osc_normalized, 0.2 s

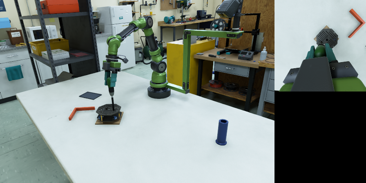R 445 77 227, 26 5 -96, 17 -99 0, 36. Camera 946 965 590, -56 -73 -38, -77 63 -6

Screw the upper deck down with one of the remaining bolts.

[0.001, 0.002, 0.010, 0.000, 0.000, 0.000, 0.99]
